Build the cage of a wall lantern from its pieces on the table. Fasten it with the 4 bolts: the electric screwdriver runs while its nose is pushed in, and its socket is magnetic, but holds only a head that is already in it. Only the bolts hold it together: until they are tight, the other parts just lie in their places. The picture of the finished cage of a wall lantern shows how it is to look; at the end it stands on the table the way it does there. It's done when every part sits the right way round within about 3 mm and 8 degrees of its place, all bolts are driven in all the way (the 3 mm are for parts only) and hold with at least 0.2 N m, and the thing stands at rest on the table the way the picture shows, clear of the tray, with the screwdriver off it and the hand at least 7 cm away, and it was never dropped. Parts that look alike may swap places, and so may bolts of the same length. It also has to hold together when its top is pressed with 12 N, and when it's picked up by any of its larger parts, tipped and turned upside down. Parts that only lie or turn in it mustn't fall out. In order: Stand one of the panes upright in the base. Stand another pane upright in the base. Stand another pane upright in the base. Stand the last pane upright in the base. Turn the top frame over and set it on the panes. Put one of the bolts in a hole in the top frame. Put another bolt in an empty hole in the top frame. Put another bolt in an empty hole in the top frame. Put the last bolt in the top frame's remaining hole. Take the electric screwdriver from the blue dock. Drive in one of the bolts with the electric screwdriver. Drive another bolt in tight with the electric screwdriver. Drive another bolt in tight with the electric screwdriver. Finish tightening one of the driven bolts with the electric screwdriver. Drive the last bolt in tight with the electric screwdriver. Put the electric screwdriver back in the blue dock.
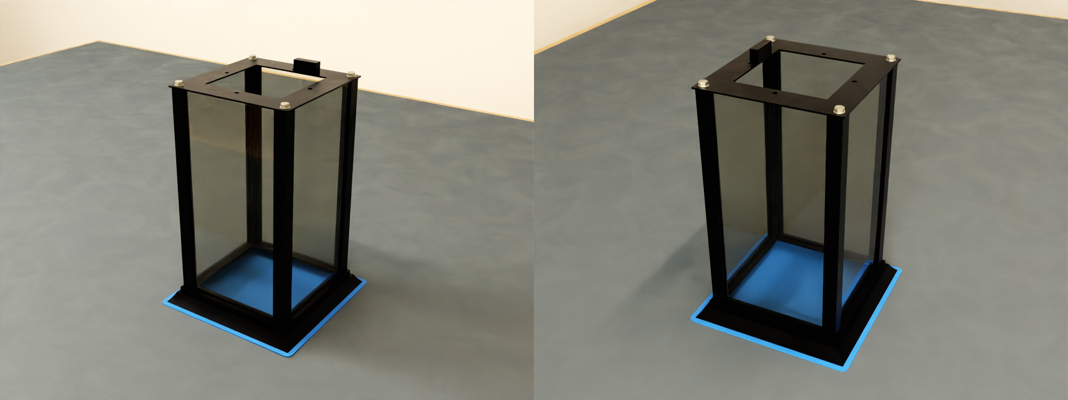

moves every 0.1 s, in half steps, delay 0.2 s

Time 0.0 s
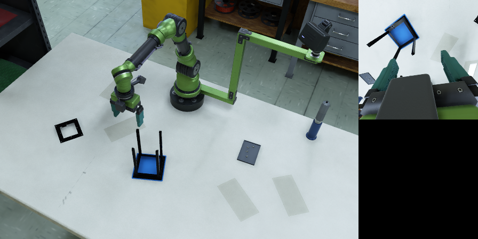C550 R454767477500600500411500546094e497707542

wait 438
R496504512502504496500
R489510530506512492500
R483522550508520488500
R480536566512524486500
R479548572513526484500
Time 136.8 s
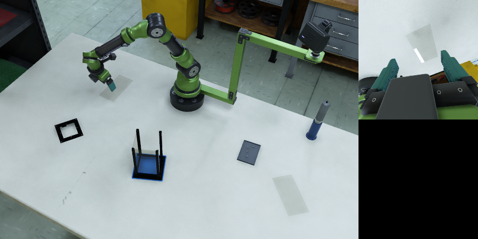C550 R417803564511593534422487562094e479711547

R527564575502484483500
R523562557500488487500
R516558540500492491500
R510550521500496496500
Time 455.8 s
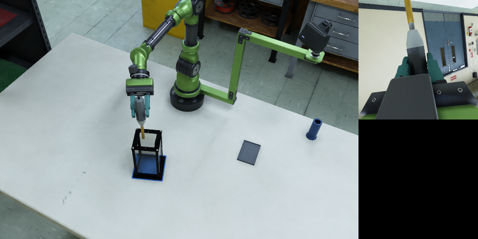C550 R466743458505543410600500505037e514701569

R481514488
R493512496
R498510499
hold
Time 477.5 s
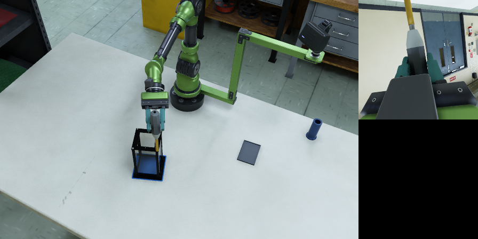C550 R482749450504542409600500505037e513701567

hold
R500508500
hold
hold
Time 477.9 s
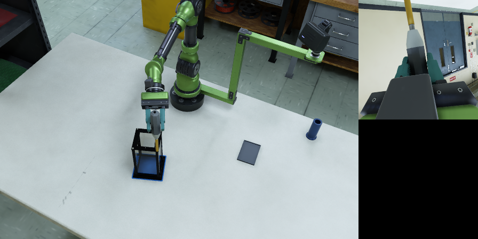C550 R482750450504542409600500505037e513701567

R498508499
hold
R500508500
hold
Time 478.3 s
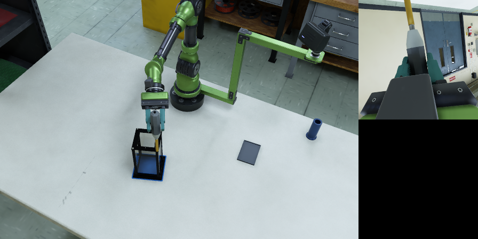C550 R482750450505542409600500505037e513701567

hold
hold
hold
hold
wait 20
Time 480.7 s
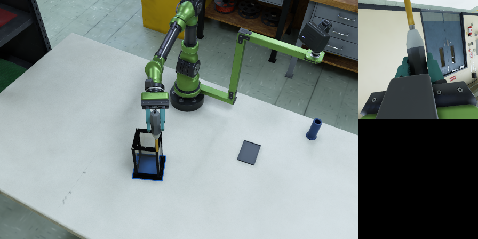C550 R482750450504542409600500505037e513701567

hold
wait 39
R501504498
R501498498
R501494498
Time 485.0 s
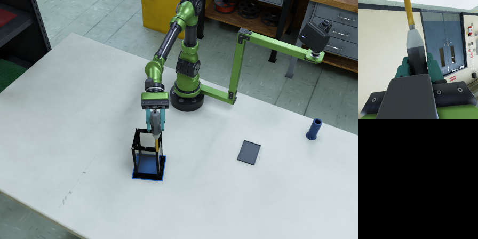C550 R482750450504542409600500505037e513701567

R500492500
R500488500
R501478503
R502472517
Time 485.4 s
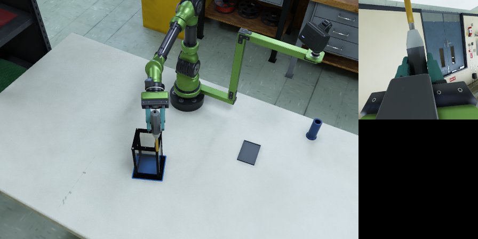C550 R482749449504543410600500505037e513701567

R503474533
R503482555
R504494576
R504500581
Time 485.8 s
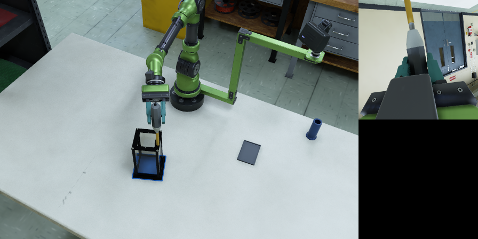C550 R482744455504543410600500505037e516701571

R506498575
R505504552
R502514523
R502516505
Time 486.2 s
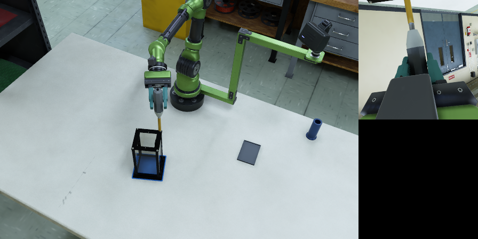C550 R483743470504542410600500505037e524704585

R502510501
R502506501
hold
hold
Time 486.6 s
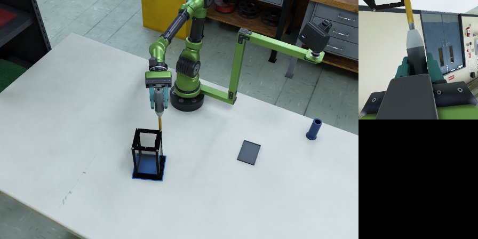C550 R484746473504543410600500505037e525705587

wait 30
R500502500
R498506499
R498506499
R500504500
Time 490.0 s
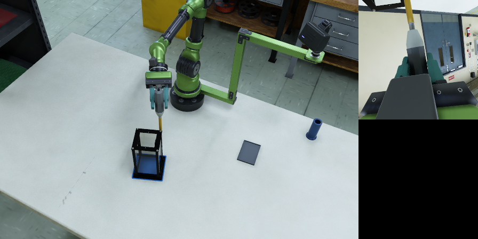C550 R484747473504543410600500505037e525705587

R500504500
R500504500
hold
R499504502
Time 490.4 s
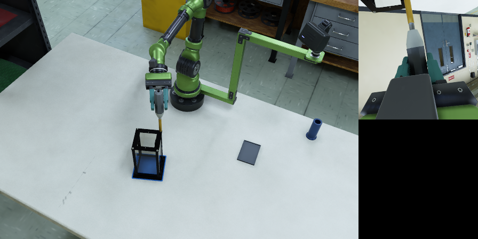C550 R484748473504543410600500505037e524705586

hold
R502504501
hold
R501506498
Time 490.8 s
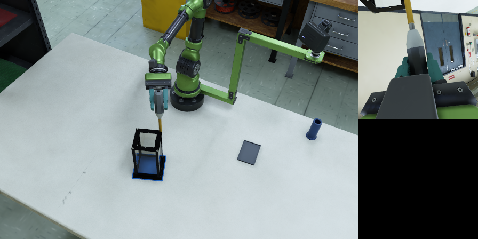C550 R484748473505542409600500505037e524705587

R500508500
R500508500
R500508500
R500508500
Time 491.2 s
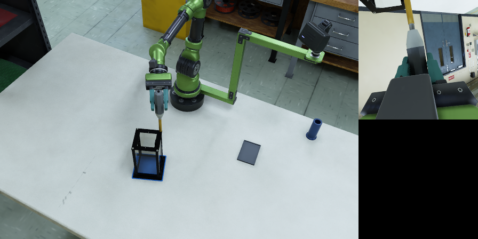C550 R484748473504542409600500505037e524705587

R500508500
R500510500
hold
hold
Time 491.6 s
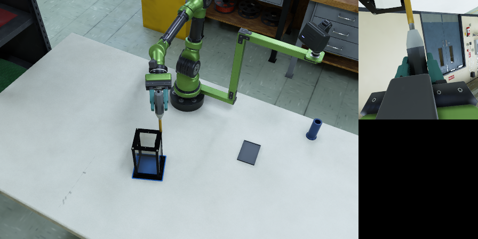C550 R484749473505542409600499505037e524705586

R501508498
hold
hold
R500508500
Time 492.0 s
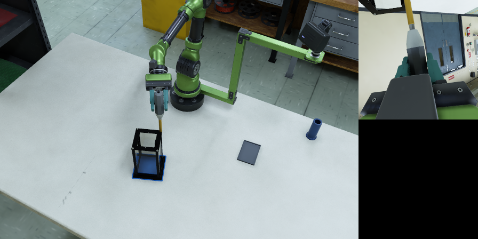C550 R484749473504542409600500505037e524705586

hold
hold
R500508500
R500510500
